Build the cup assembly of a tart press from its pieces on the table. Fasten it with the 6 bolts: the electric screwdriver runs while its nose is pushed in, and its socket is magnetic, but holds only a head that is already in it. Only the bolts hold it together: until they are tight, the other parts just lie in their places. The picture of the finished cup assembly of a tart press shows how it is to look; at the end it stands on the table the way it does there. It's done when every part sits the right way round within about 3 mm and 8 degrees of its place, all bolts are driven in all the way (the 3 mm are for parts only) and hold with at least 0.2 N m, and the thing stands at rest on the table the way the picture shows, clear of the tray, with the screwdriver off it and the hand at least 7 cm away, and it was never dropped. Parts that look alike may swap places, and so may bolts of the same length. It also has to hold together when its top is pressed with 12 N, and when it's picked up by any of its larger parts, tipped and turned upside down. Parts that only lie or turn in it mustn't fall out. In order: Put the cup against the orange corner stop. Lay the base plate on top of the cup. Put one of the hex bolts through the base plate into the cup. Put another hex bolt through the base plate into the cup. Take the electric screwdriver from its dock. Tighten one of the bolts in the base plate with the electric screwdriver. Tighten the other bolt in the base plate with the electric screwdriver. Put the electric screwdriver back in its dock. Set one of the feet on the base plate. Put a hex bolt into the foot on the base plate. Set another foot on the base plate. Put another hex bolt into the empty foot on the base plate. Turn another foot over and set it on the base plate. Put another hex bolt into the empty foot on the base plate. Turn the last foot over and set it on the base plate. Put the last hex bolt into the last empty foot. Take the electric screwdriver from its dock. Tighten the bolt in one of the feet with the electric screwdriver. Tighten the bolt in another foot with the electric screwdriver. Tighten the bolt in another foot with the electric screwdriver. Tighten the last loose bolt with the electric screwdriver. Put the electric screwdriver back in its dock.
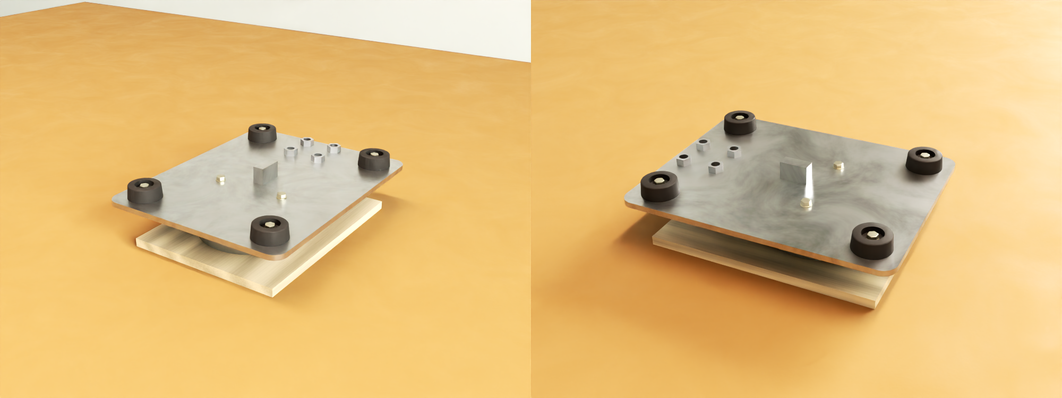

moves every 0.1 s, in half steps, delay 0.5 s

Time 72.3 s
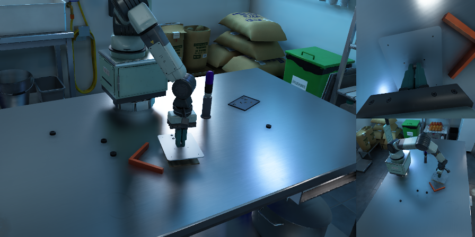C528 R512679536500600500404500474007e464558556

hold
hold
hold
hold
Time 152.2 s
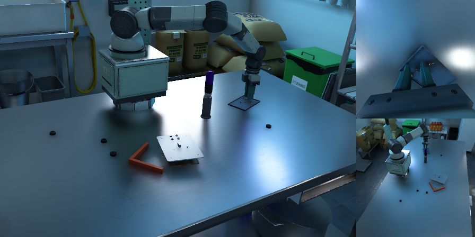C528 R598686667500600500524500403026e542581628

R502506500
R500508500
R498506500
R498506500
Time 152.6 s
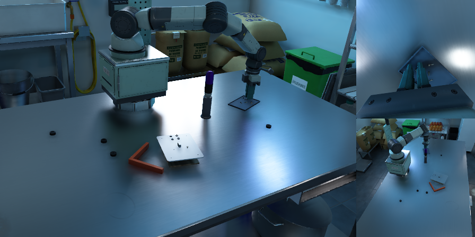C528 R599686666500600500524500403013e542582628

R500504500
R500504500
R500504500
R500506500
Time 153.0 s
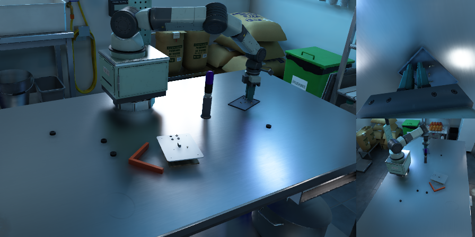C528 R599687666500600500524500403013e542583629

hold
R500500500
hold
hold
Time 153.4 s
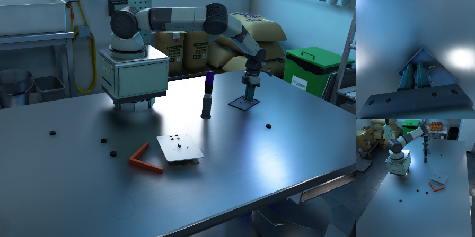C528 R599688666500600500524500403013e543583629

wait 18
R500500500500500500487
hold
hold
hold
hold
hold
hold
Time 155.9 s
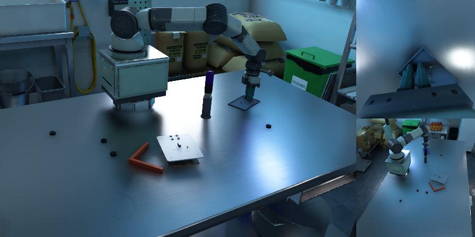C528 R599688666500600500524500403012e543584629

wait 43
R500498500
R500494500
R500486500
R501474496
R500464492
R500466471500500498500
R500470449501500494500
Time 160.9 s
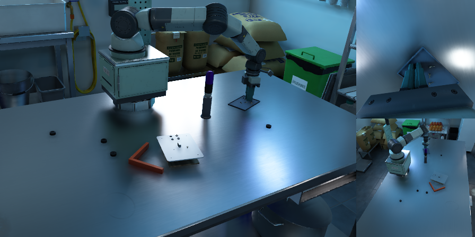C528 R599688666500600500524500403006e543584629

R497470424504498491500
R495468407504498489500
R490470400505498485500
R484472399504498482500
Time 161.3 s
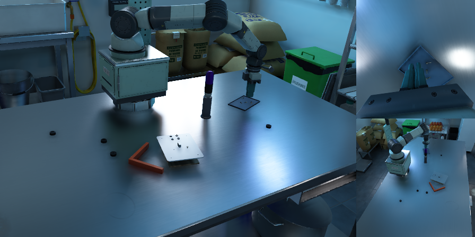C528 R599682665501600500524500403006e542580627

R478476399504498482500
R476478401506498481500
R472478398506498479500
R469480404506498479500
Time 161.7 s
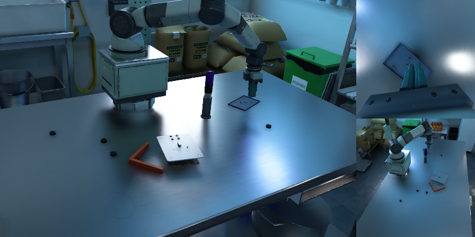C528 R598675647509600503525500403006e537570615

R466482407507498477500
R462482406507498477500
R458482408509498475500e424482433
R454488409510498473500e428484444
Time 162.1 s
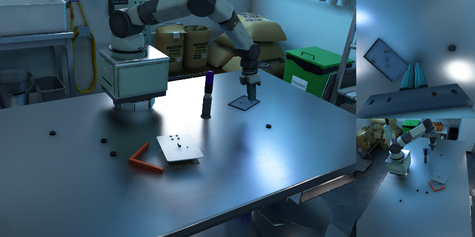C528 R593670625524597506527500404006e526559598

R451490412510498473500e453470482
R448488418508498473500
R446488417508496473500
R440490416510498471500
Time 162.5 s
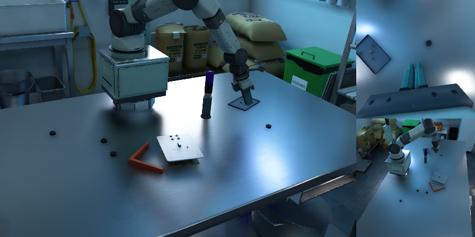C528 R585666604540591511528500404006e512551585

R437494421510498471500
R435496427510498471500
R433500429510498471500
R428502426510498471500
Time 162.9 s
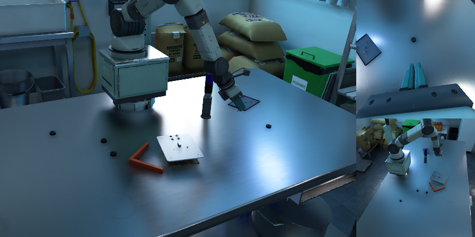C528 R573663585558580518530500405006e500546578

R426504432510496473500
R422506435510496473500
R418506440510498473500
R414508443509498475500
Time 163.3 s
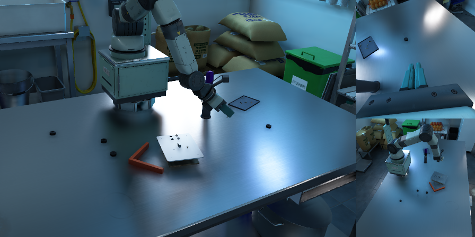C528 R559662568573564524531500405006e483550565

R411510447509498475500
R410512453509498477500
R407516458508498479500
R410518463508498481500
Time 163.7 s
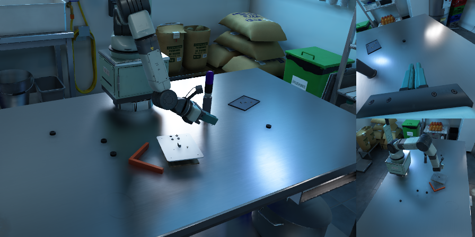C528 R542663554584546530534500406006e467560556

R418520471505498485500
R437520479504498491500
R464518488501500494500
R485516495
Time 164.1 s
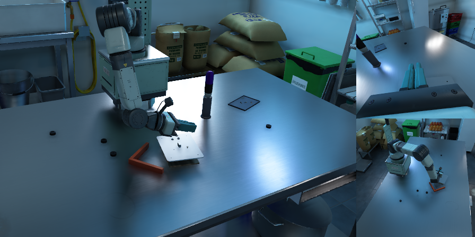C528 R522665543590529534535500406006e452572551

R496514497500500500500
R500508498
hold
hold
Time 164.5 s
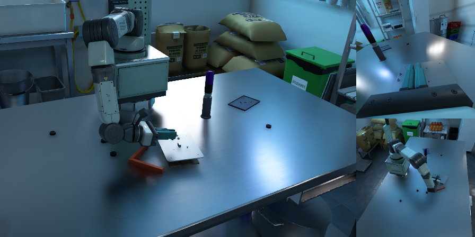C528 R506669537592518536536500407006e441584549

hold
hold
hold
hold
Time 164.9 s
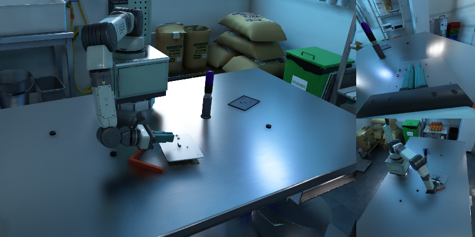C528 R505671537592518536536500407006e440587549

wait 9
R503500495
R507502485
R511506476
R515510468500500498500
R513510476
R506508489
R501504496
hold
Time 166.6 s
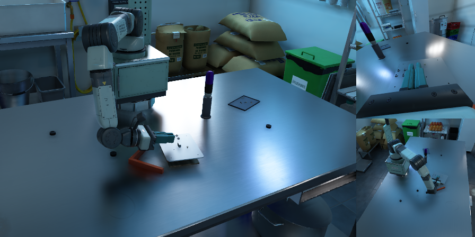C528 R506672535592518536536500407006e441588549

hold
hold
hold
hold
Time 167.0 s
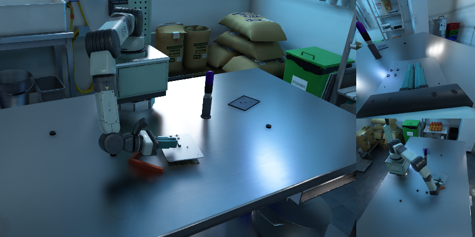C528 R508674530592517536537500407006e443593548

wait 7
R500502500
R500504500
R500504500
R500504500
R500504500
R500506500
hold
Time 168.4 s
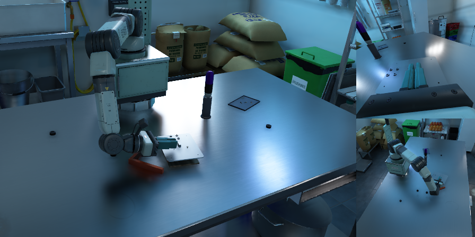C528 R508674530592517536536500407006e443593548

R500504500
R500504500
R500504500
hold
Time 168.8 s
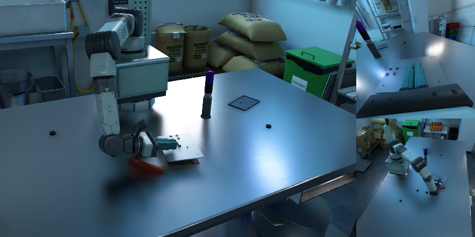C528 R508675530592517536536500407006e443594548

hold
hold
hold
hold
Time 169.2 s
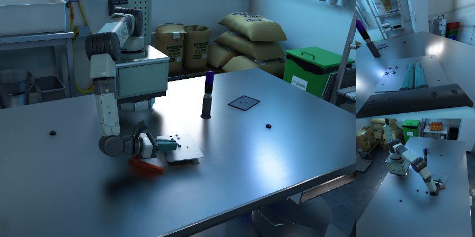C528 R508676530592517536536500407006e443595548

hold
hold
hold
R500500500500500500514
R500500500500500500512
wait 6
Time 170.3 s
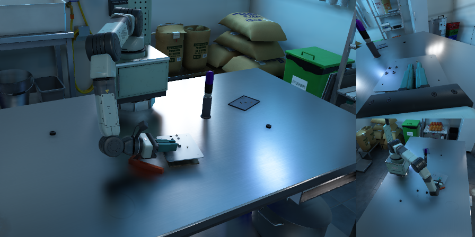C528 R508676530592517536536500407017e443595548

hold
hold
hold
hold
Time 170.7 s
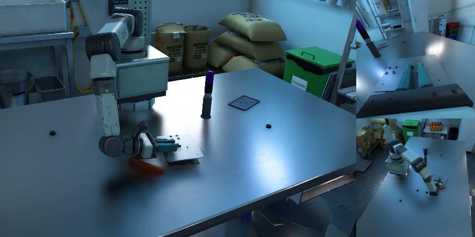C528 R508676530592517536536500407018e443595548

hold
hold
hold
hold
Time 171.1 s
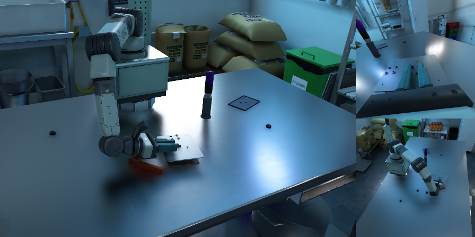C528 R508676530592517536536500407018e443595548

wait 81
R500494500
R500486500
R500472500
R500460498
R506460493499502504500
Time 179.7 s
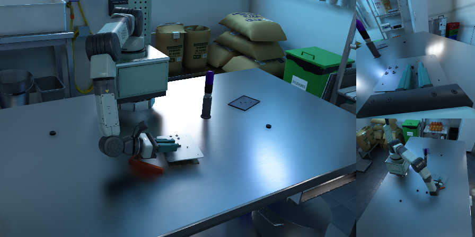C528 R508676530592517536536500407018e443595548

R513470484497504505500
R528476471494508511500
R544470456492514517500
R554462446490518518500
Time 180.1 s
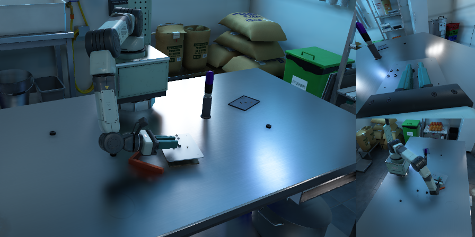C528 R508672530592517536536500407018e443592548

R559456443488522520500
R560452447490524518500
R560446447490524518500
R555442450490526516500
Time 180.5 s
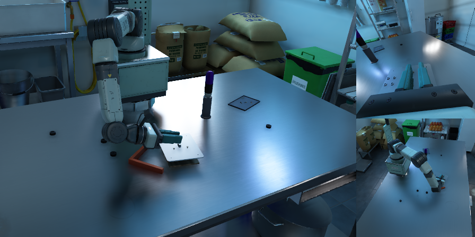C528 R513665525592524531532499405018e445583549

R554436454490526516500
R555436462493528515500
R554432466494530511500
R550428474494530509500
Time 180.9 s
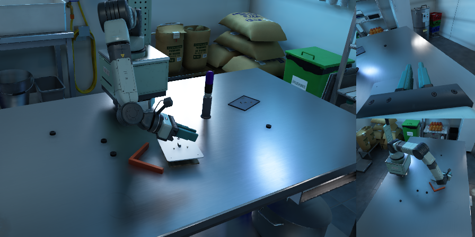C528 R525655513591539513516495401018e453569551

R551422482496532509540
R545424491498534508540e523436548
R543422499501534506540
R542424507503534505540
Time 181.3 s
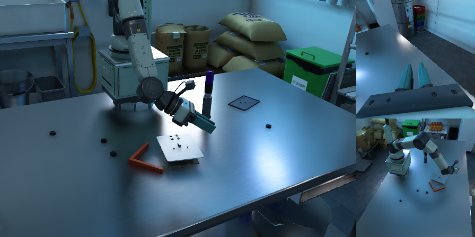C528 R537641504586550492497490401018e462554558

R538430516504534503529
R529438526508534502500
R523444535510534500500
R520456543513532499500
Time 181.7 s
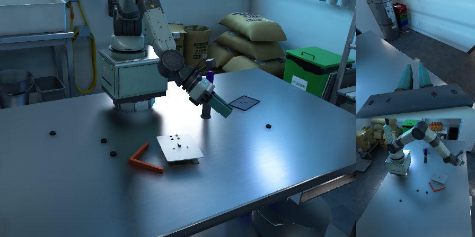C528 R548624500579554471473487404026e468540567

R518464551515530497500
R513474556517530497500
R512480562519530498500
R509488567520528500500
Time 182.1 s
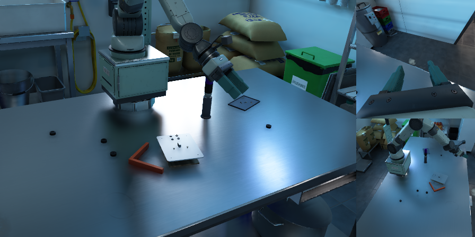C528 R555609504568558455450491414062e473528580

R504498570522526501500
R501506576525526499500
R498512579524524501500
R497520583524524501500
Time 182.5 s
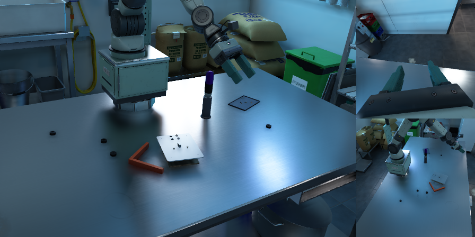C528 R559602516558562447431502427062e480519594

R496526587526524501500
R492528586528522504500
R490530590527520506500
R485534591527520508500
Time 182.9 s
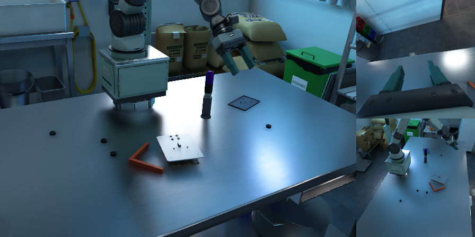C528 R560602532548571448418514444062e483514607

R484536595527520508500
R483536590525520507500
R480536596527520510500
R477536593526518512500
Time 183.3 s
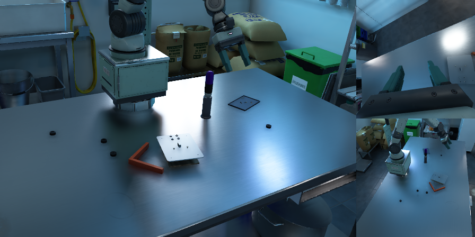C528 R558608551538581456410522463062e483512615

R475534589524518511500
R471532590524518511500e505498517
R469528590524518513500
R467528591523518515500
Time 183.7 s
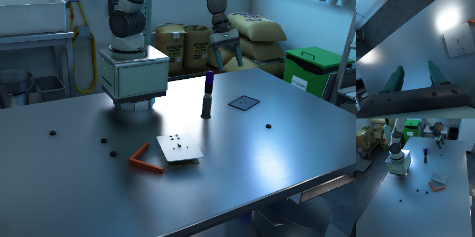C528 R555616572527591468404522482062e483510619

R463528588521518515500
R466524577518516514500
R470518565516514513500
R479512545512510509500
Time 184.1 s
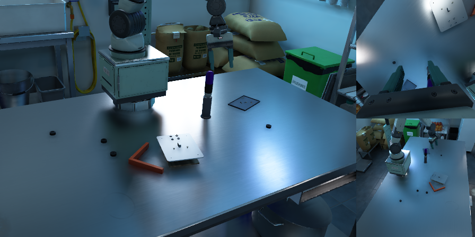C528 R549623592516597482401516499062e484510622

R488506526507504506500
R496502509
hold
hold
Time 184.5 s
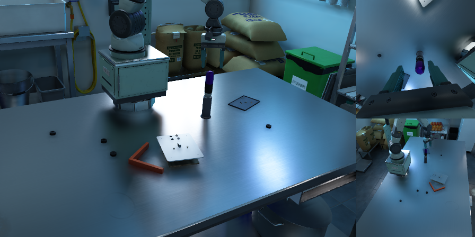C528 R542628610504600495401505514062e485510625

hold
hold
hold
hold
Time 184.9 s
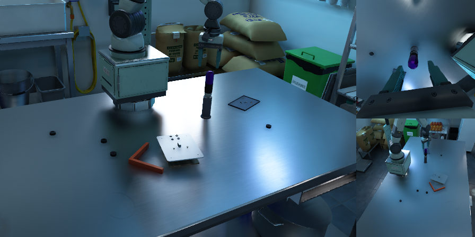C528 R539630615500600500401500517062e486510625

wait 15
R500500500500502500494
R502502500500504500500
R502506500500506500500
R505516503500514500500
R509528504500520500500
R509546504500522500500
R507558504500522500500
R504562503500514500500
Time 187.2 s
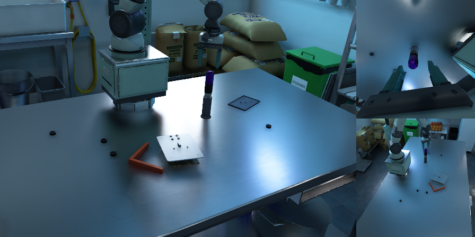C528 R539630615500600500402500518056e486510625

R502560500500506500500
R500554498
R500544500
R500526500
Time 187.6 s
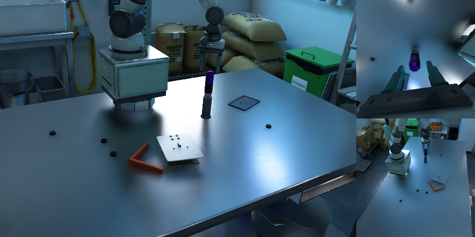C528 R541636615500600500405500531056e492513624

R500514500
hold
hold
R500500500500500498460
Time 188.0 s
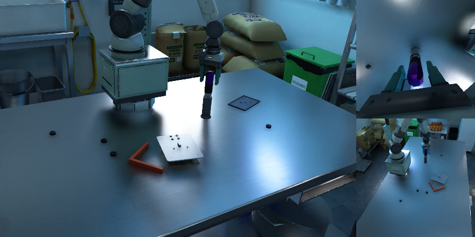C528 R542649616500600500407500538056e502520622

R500500500500500500460
R500500500500500500460
R500500500500500500460
R500500500500500500466
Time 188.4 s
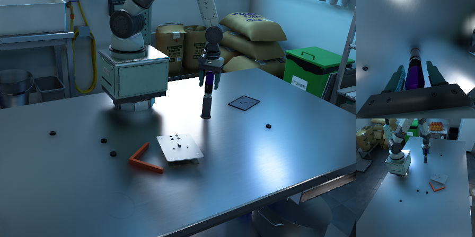C528 R542653616500600500407500538056e505522621

hold
hold
hold
hold
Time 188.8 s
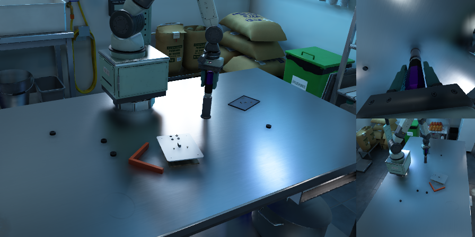C528 R542653616500600500407500538034e505522621

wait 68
R500498500
R500492500
R500478500
R500454500
R500434498
R500426500
R502424500e447466522
R502422500
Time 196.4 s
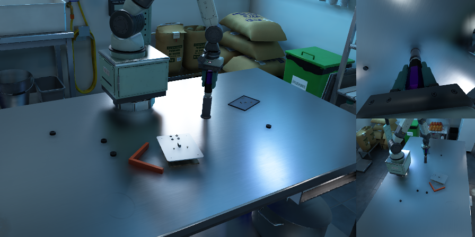C528 R542652616500600500407500538032e505522621

R500428500
R500444500
R499466494500502500500
R496488479500506500500
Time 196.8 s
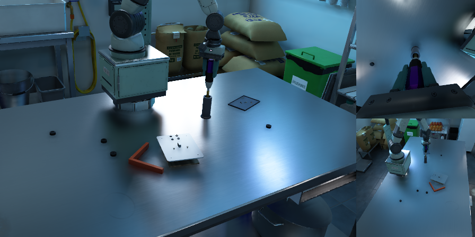C528 R541638616500600500407500538032e495515623

R490502459500512500500
R481512433500518500500
R475514413500524500500
R471516404500526500500
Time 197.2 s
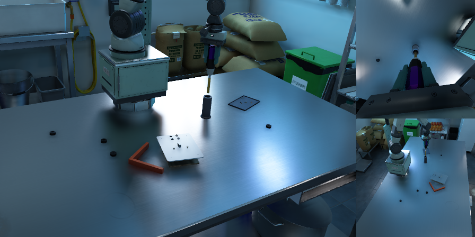C528 R542625616500600500407500538032e485509627

R471518404500526500500
R472518400500528500500
R473518403498528500500
R473516403498526500500
